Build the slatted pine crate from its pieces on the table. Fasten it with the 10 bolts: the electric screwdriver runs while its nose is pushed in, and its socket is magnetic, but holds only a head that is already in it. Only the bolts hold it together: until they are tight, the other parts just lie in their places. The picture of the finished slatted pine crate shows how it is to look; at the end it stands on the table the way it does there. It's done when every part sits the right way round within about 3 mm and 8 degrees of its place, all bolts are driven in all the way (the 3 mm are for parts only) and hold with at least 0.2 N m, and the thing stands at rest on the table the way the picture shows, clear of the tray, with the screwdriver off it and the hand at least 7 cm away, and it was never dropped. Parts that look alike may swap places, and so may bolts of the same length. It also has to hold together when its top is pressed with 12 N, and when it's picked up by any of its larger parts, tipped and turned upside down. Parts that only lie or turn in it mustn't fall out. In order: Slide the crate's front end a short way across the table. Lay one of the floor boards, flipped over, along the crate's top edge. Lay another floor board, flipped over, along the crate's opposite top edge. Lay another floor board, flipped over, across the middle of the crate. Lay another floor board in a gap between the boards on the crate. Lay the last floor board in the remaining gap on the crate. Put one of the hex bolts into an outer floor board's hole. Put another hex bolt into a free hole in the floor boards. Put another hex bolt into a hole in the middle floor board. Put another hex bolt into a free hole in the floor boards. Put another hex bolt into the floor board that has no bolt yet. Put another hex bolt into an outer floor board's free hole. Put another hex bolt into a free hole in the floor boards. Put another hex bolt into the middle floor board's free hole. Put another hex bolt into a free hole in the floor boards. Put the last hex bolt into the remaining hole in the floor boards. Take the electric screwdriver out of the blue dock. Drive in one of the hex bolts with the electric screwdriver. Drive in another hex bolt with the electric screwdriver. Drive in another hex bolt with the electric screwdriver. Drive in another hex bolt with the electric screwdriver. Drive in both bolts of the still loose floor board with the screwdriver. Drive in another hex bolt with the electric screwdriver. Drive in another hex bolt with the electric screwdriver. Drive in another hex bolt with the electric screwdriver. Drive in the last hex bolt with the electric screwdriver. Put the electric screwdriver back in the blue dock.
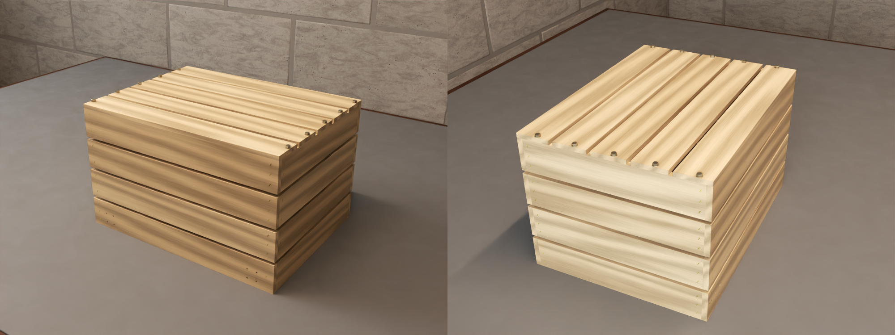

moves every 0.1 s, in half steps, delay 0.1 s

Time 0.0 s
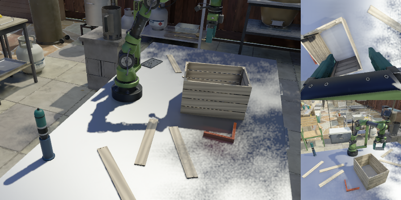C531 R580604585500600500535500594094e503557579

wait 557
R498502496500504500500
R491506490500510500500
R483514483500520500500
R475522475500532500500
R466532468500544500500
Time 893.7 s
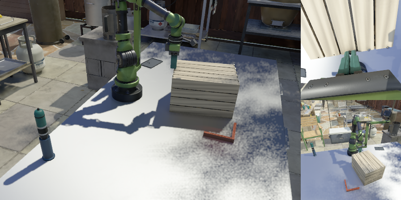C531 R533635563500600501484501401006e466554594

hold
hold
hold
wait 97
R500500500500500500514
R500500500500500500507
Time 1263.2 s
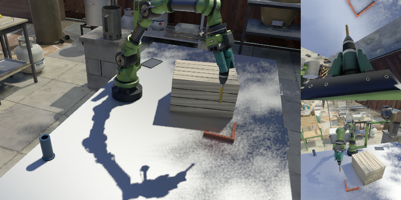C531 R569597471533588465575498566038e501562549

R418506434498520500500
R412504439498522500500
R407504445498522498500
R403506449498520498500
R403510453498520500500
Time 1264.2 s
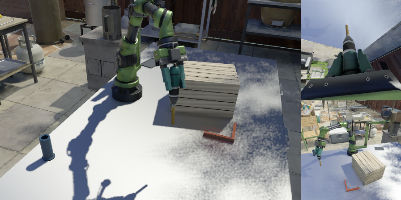C531 R518602443519585451595498533038e489559546

R402510475498522500500
R401510479498522500500
R397510486498522500500
R395510494496520500500
R396510498496520500500
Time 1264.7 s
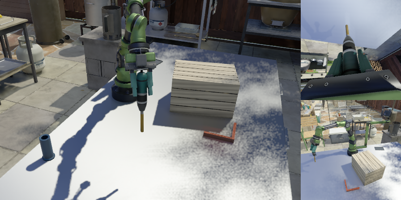C531 R491605438509584447599498513038e483558546

R394508498498522500500
R394508498498522500500
R396506504498522500500
R398504508498522500500
R399506514496520500500e494500500
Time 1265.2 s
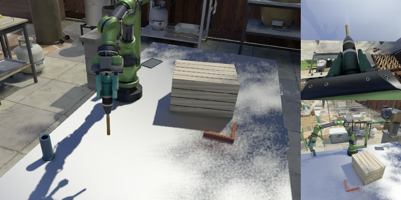C531 R462608437498583444600497492038e478558546

R399508518496520500500
R401508522498522500500e496502496
R395508526498522502500e500504492
R401512527498522502500
R401514529498522502500e497506488
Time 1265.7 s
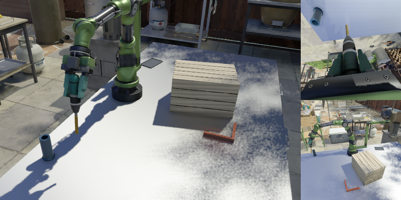C531 R435611443486581444596497473038e477558545

R402514535496522500500
R408516539496520500500e497506488
R416516539498518502500
R434520532500516502500e503510480
R451522525500512502500e507510480
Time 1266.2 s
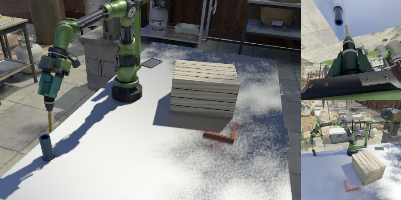C531 R410616452475580445589497455038e477560541

R473520516498508500500
R488516509e504504492
R498512504
hold
R500500500
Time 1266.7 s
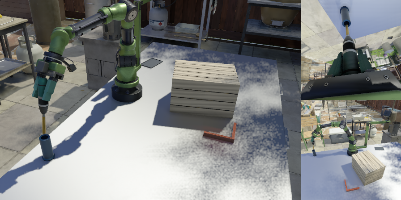C531 R407620454474579445588497453038e478561539

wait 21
R500500500
R500508500
R500516498
R500524496
R496532492502500500500e503514476
